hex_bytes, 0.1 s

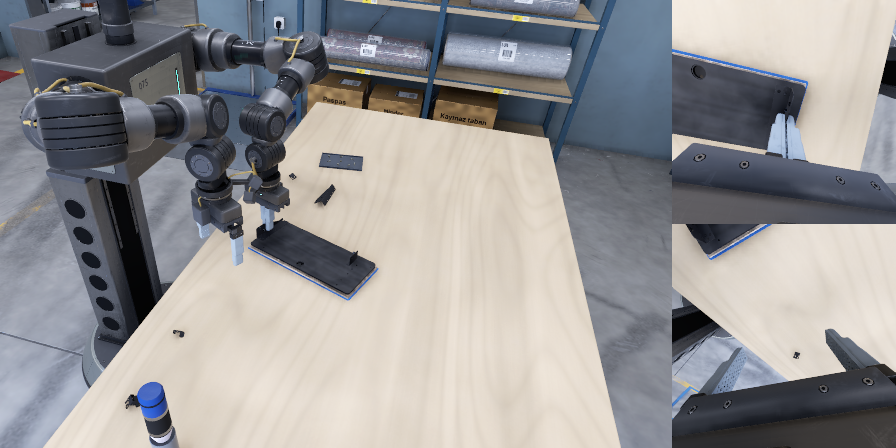R -205 643 789, 0 100 0, 71 0 -70, 110. L -134 753 1018, 0 100 0, -82 0 57, 0. Base. Camera 1575, 3 59 81, 100 -6 0

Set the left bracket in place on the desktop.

8008008008008008000008047FE83B800800800FFF800800800
